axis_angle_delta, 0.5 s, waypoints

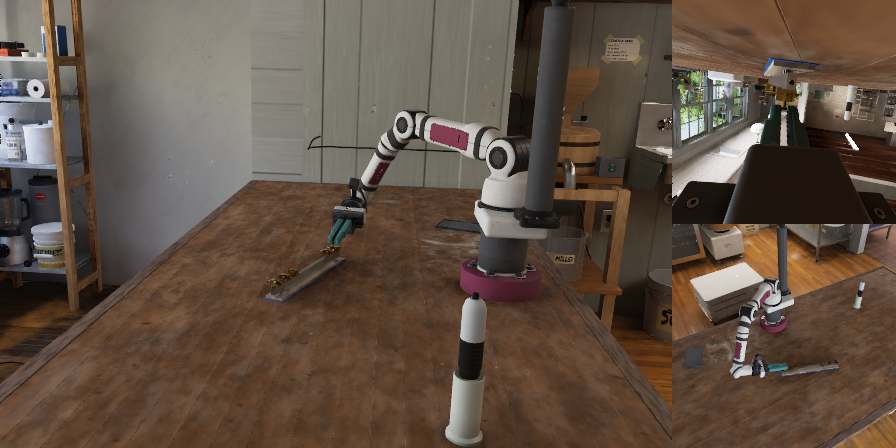R 376 -131 56, 21 95 -25, -98 21 -1, 6. Camera 251 1308 470, 8 -96 -25, -100 -9 2

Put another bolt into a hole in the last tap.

position: -0.1 -0.1 -0.5; rotation: 0.08 0.92 0.38 0.7; gripper: 0.3
